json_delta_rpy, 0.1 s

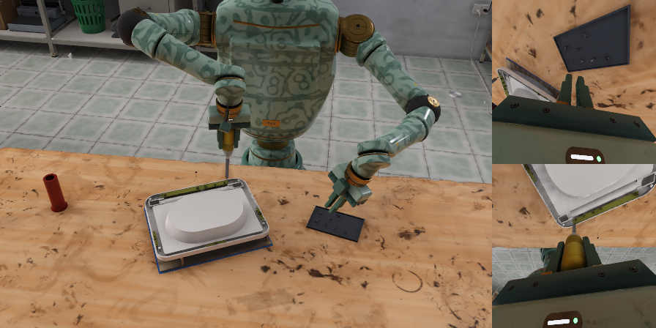R 417 -104 206, -14 -7 -99, 26 -96 3, 33. L 512 195 86, -7 -39 -92, 74 60 -31, 10. Base. Camera 1470 75 937, -79 -10 -60, -12 99 0

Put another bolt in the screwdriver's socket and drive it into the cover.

{"right": {"grip": 0.00}, "left": {"position": {"x": -0.2, "y": 2.9, "z": -1.3}, "rotation": {"roll": 0.8, "pitch": -2.3, "yaw": -6.0}}}
